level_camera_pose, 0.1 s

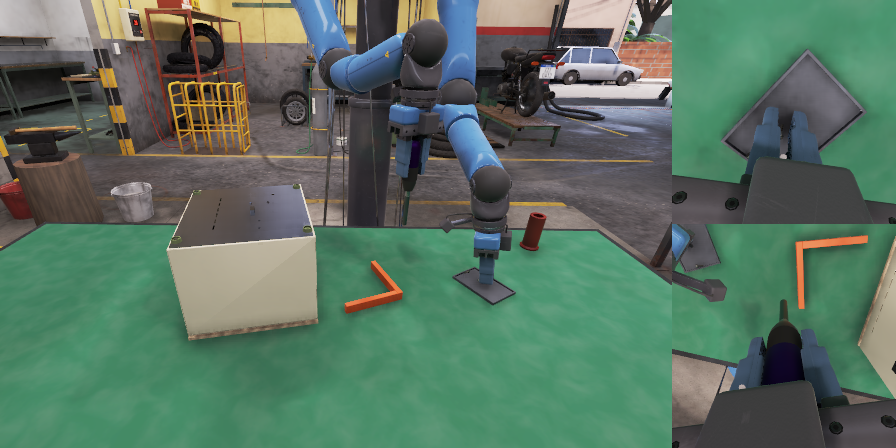R 153 219 667, 0 100 0, -89 0 -46, 31. L 352 469 647, 15 99 -7, -44 0 -90, 12. Base. Camera 492, 0 46 89, 100 -1 0
R538555417500600500411500454031 L588617412515599493456500410012 B500500500

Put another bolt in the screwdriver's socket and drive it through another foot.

R538554417500600500411500454021 L588619412515599493456500410012
